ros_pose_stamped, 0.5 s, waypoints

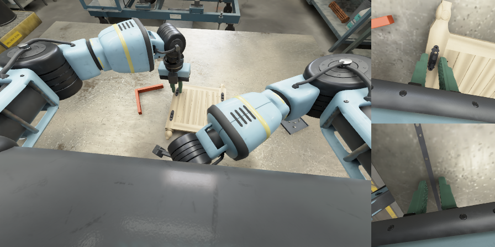R 258 6 772, 0 0 -100, 100 -4 0, 21. L 583 81 806, -1 -3 -100, -5 -100 3, 20. Base. Head 5 63. Camera 191 6 1251, 46 4 -89, 10 -100 0
right_pose: {position: {x: 0.2580, y: 0.0061, z: 0.7720}, orientation: {x: -0.722, y: -0.692, z: -0.001, w: 0.001}}
right_gripper: {position: 0.0210}
left_pose: {position: {x: 0.5827, y: 0.0809, z: 0.8058}, orientation: {x: 0.999, y: -0.027, z: -0.004, w: 0.015}}
left_gripper: {position: 0.0196}
base: {forward: 0.0000, left: 0.0000, turn_left: 0.000}
head: {pan: 0.095, tilt: 1.093}

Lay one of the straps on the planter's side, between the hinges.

right_pose: {position: {x: 0.2580, y: 0.0061, z: 0.7710}, orientation: {x: -0.722, y: -0.692, z: -0.001, w: 0.001}}
right_gripper: {position: 0.0152}
left_pose: {position: {x: 0.5828, y: 0.0809, z: 0.8057}, orientation: {x: 0.999, y: -0.027, z: -0.004, w: 0.015}}
